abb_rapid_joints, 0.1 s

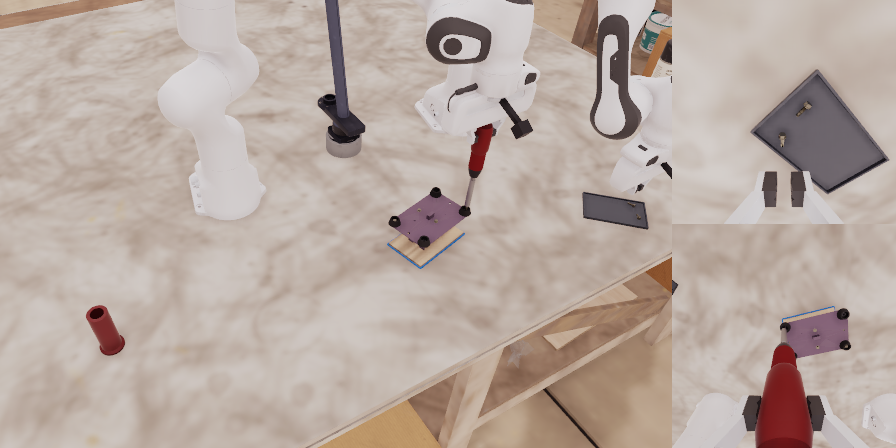R joints 30 7 20 117 -3 56 51, 433 76 1048, 0 0 -100, 0 -100 0, 37. L joints -14 24 -3 133 3 23 -17, 556 506 820, 0 0 -100, 2 -100 0, 11. Camera 1107 -635 1705, -63 34 -70, 48 88 0
T_ROB_R: MoveAbsJ [29.7,7.2,20.2,116.7,-2.7,56.3,51.5], vmax, fine, tool0;
T_ROB_R: g_MoveTo 37.1;
T_ROB_L: MoveAbsJ [-13.5,24.1,-2.5,133.2,2.9,22.7,-17.2], vmax, fine, tool0;
T_ROB_L: g_MoveTo 11.1;

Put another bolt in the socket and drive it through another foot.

T_ROB_R: MoveAbsJ [29.7,7.1,20.2,116.9,-3.0,56.5,51.6], vmax, fine, tool0;
T_ROB_R: g_MoveTo 27.2;
